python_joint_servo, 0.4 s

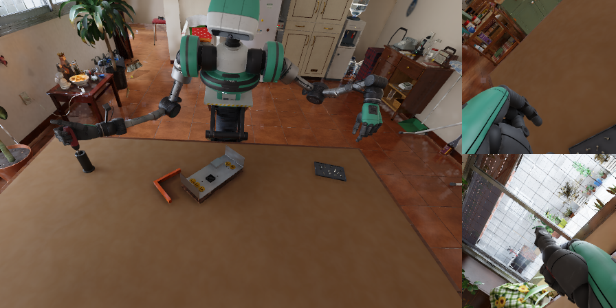R joints 12 20 29 93 122 25 -21, 537 -638 978, 96 -24 10, -25 -97 7, 0, tips 57 99 78, 22 53 83, 5 47 79, -12 47 79, -30 57 82. L joints 12 59 35 96 70 -92 -20, 443 544 1002, 0 0 -100, -99 17 0, 23, tips 15 -20 125, 15 -73 125, 7 -44 75, -9 -40 66, -21 -39 60. Torso joints 229. Base. Camera 1156 -37 1515, -74 5 -68, 1 100 7
right.servo_j([0.203, 0.345, 0.515, 1.617, 2.131, 0.434, -0.364])
right.gripper.move(0.000)
right.move_thumb(0.057, 0.099, 0.078)
right.move_index(0.022, 0.053, 0.083)
right.move_middle(0.005, 0.047, 0.079)
right.move_ring(-0.012, 0.047, 0.079)
right.move_little(-0.030, 0.057, 0.082)
left.servo_j([0.214, 1.036, 0.615, 1.668, 1.222, -1.611, -0.344])
left.gripper.move(0.023)
left.move_thumb(0.015, -0.020, 0.125)
left.move_index(0.015, -0.073, 0.125)
left.move_middle(0.007, -0.044, 0.075)
left.move_ring(-0.009, -0.040, 0.066)
left.move_little(-0.021, -0.039, 0.060)
torso.move(0.229)
base.move(0.000, 0.000, 0.000)

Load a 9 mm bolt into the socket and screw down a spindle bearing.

right.servo_j([0.192, 0.500, 0.475, 1.720, 2.426, 0.587, -0.547])
right.move_thumb(0.064, 0.095, 0.080)
right.move_index(0.022, 0.051, 0.080)
right.move_middle(0.005, 0.045, 0.075)
right.move_ring(-0.012, 0.046, 0.075)
right.move_little(-0.030, 0.056, 0.081)
left.move_middle(0.006, -0.044, 0.075)
left.move_ring(-0.010, -0.041, 0.066)
left.move_little(-0.021, -0.040, 0.060)
